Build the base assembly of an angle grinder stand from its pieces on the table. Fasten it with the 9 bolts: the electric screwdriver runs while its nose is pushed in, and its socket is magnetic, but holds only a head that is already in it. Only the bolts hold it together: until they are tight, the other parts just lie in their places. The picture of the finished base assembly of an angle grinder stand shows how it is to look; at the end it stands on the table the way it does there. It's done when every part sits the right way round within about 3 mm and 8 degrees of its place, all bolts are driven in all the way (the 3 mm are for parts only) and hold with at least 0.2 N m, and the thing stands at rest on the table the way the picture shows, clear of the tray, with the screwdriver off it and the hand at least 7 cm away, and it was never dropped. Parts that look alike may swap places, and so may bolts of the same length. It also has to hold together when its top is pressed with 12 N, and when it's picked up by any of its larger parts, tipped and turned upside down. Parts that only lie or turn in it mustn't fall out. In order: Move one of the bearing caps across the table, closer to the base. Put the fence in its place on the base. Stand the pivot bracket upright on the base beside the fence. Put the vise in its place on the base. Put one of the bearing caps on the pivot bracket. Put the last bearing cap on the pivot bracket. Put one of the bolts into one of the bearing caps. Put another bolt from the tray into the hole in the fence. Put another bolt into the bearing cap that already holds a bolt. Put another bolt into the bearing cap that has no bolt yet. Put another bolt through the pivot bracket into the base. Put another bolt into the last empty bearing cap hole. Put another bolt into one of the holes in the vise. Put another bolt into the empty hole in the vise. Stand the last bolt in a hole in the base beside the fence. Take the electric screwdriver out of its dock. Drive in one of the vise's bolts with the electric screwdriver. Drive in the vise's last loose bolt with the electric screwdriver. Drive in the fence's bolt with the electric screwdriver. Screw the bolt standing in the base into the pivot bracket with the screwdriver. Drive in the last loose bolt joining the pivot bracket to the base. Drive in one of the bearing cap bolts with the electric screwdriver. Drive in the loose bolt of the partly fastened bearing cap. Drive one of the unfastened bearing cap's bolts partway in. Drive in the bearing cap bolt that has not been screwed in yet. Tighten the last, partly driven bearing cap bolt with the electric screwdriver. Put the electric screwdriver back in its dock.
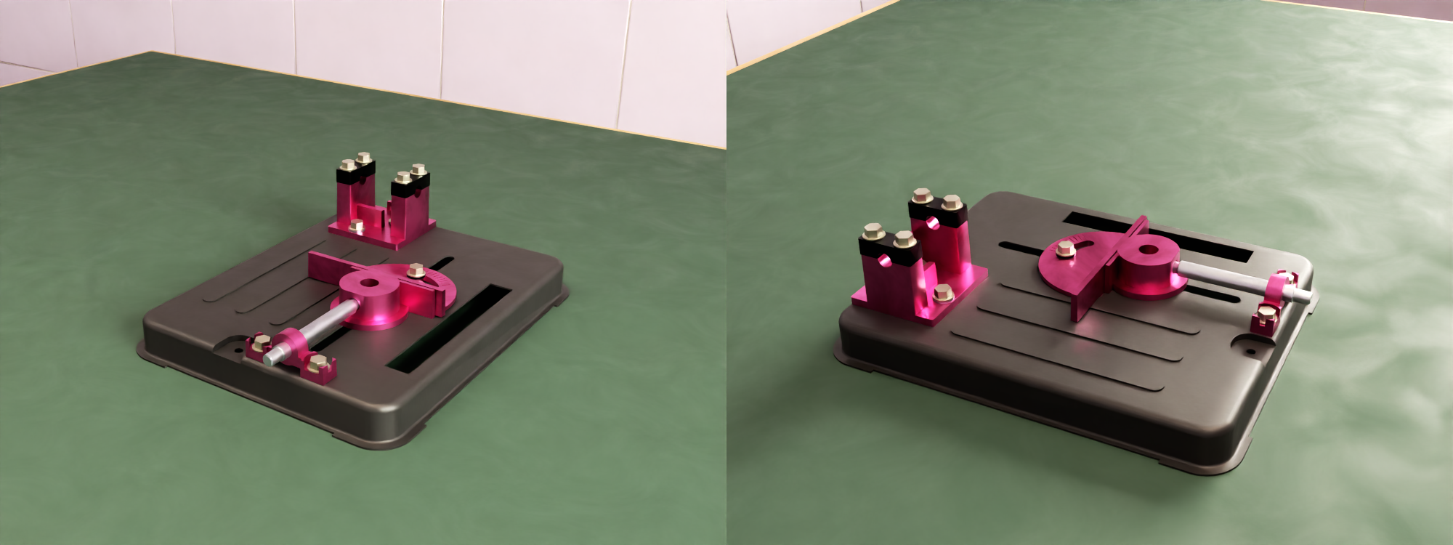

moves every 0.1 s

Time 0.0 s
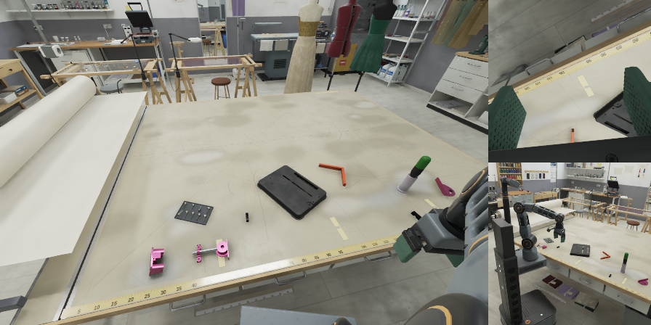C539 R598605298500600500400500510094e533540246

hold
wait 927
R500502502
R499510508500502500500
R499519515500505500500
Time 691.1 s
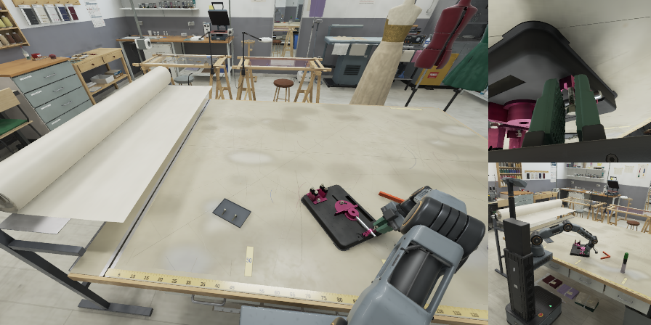C539 R633673355458591501497500400013e599587305

R501501501
hold
R500501501
R499501501
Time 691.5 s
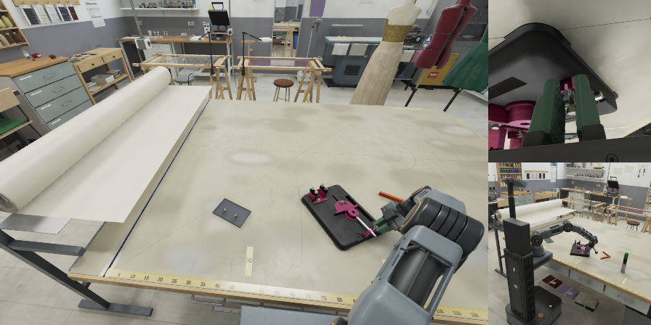C539 R634673356458591501497500400013e599588305

R498501500
R499500499
R500500499
R501501499
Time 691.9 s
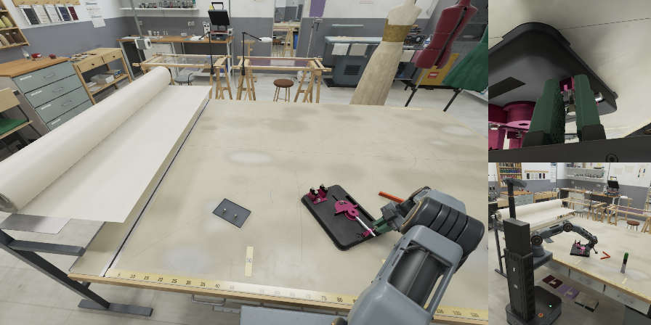C539 R633673356458591501497500400013e599588305

R501501500
hold
R501501501
R500501501
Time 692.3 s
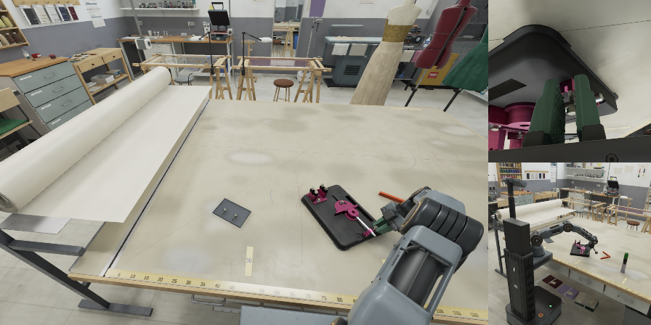C539 R634674356458591501497500400013e599588305

hold
R499501500
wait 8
R499501499
R498502499
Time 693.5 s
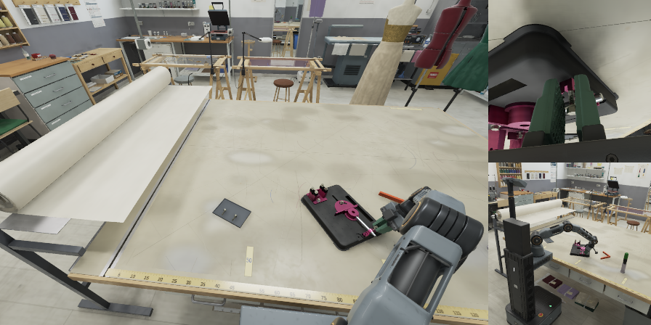C539 R633674356458591501497500400013e599588305

hold
R499501500
R500501500
R500501501
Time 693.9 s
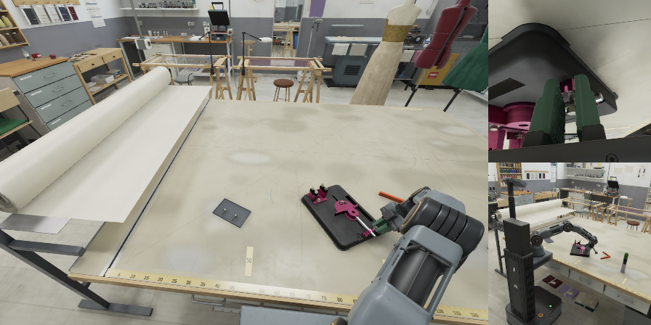C539 R633674356458591501497500400013e599588305

hold
hold
R499501501
hold
R499501500
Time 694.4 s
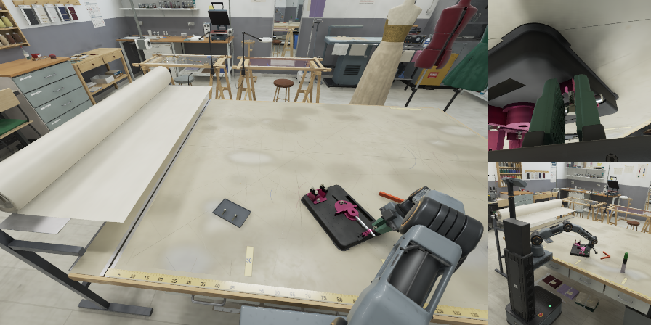C539 R633674356458591501497500400013e599588305

R500500499
R500501499
R500501500
hold
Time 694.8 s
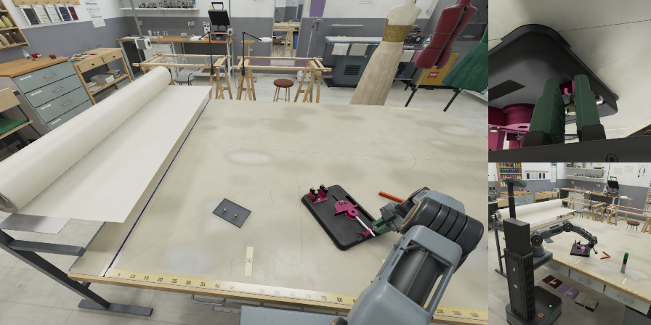C539 R633674356459591501497500400013e599588305

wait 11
R500500500500500500515
R500500500500500500510
hold
hold
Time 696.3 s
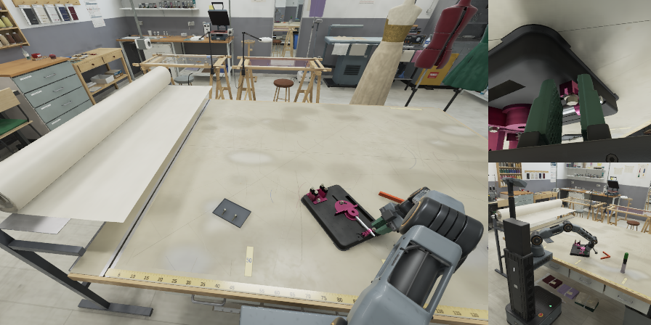C539 R633674356458591501497500400023e599588305

hold
hold
R501497500
R504490500
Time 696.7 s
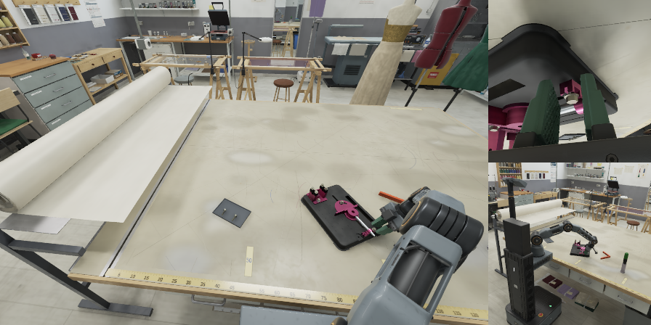C539 R633674356458591501497500400023e599588305

R505487500
R503492500
hold
R500500500
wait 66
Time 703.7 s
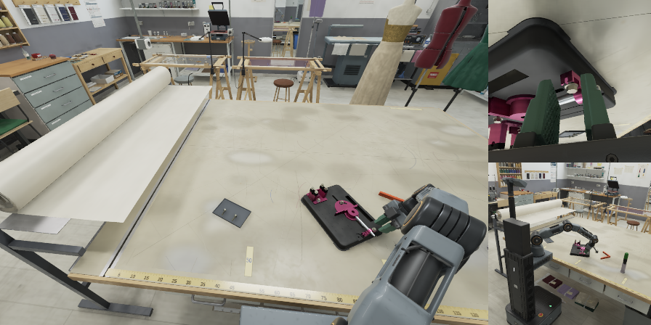C539 R634671356458591501497500400023e599587304

R497498500500499500496
R487494503500497499500
R475489506501495498500
R463484508501492498506
